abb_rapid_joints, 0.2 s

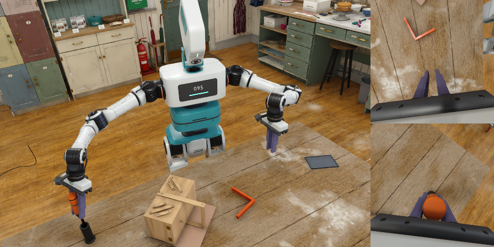R joints 70 66 -57 59 -114 85 -142, 526 -640 940, 19 -20 -96, -74 -67 0, 36. L joints 69 49 -55 105 -99 112 -28, 451 259 978, 0 0 -100, -98 -21 0, 20. Torso joints 369. Base. Camera 1415 -338 1854, -82 16 -55, 25 97 -8
T_ROB_R: MoveAbsJ [69.6,65.7,-57.1,58.9,-114.1,85.1,-142.4], vmax, fine, tool0;
T_ROB_R: g_MoveTo 36.3;
T_ROB_L: MoveAbsJ [69.3,48.7,-54.6,105.0,-98.9,111.8,-27.7], vmax, fine, tool0;
T_ROB_L: g_MoveTo 20.3;
Set_torso [368.5];
Set_base [0.0,0.0,0.0];

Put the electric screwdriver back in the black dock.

T_ROB_R: MoveAbsJ [67.5,65.7,-57.3,58.9,-113.7,82.8,-141.9], vmax, fine, tool0;
T_ROB_R: g_MoveTo 0.4;
T_ROB_L: MoveAbsJ [69.3,48.8,-54.6,105.1,-98.9,111.8,-27.7], vmax, fine, tool0;
Set_base [-0.1,0.0,0.0];
